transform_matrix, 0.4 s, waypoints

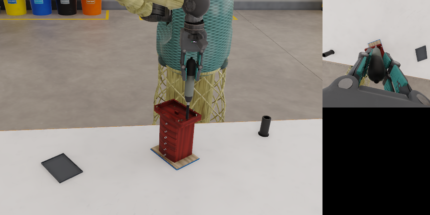R 739 -43 391, 1 0 -100, 10 -100 0, 30. Base. Camera 1823 -93 854, -87 -4 -49, -6 100 3
matrix: 0.995 0.099 0.007 0.739 0.099 -0.995 -0.002 -0.043 0.007 0.002 -1.000 0.391; gripper: 0.030
base: 0.000 0.000 0.000

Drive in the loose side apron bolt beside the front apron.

matrix: 0.995 0.099 0.007 0.739 0.099 -0.995 -0.003 -0.043 0.006 0.004 -1.000 0.387; gripper: 0.000
